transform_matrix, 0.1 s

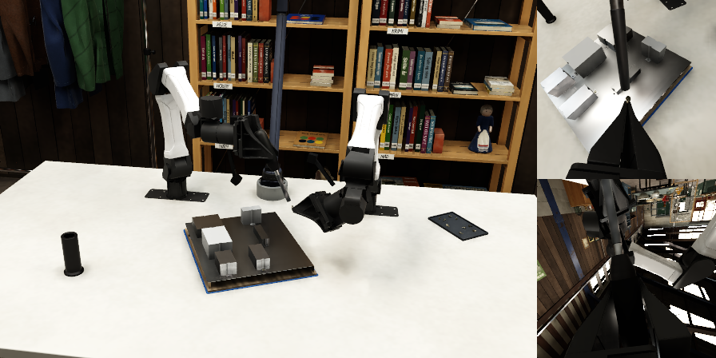R 323 37 262, 29 95 6, -95 30 -9, 33. L 358 108 134, -18 -74 -65, -84 46 -29, 1. Camera 1689 208 791, -91 -12 -40, -14 99 2
right matrix: 0.104 -0.951 0.291 0.323 0.035 0.296 0.955 0.037 -0.994 -0.089 0.065 0.262; gripper: 0.033
left matrix: -0.514 -0.839 -0.178 0.358 -0.492 0.458 -0.740 0.108 0.702 -0.294 -0.648 0.134; gripper: 0.001

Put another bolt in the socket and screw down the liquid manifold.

right matrix: 0.106 -0.951 0.292 0.323 0.037 0.297 0.954 0.037 -0.994 -0.090 0.066 0.262; gripper: 0.023
left matrix: -0.507 -0.844 -0.177 0.358 -0.498 0.454 -0.739 0.107 0.704 -0.286 -0.650 0.136; gripper: 0.000
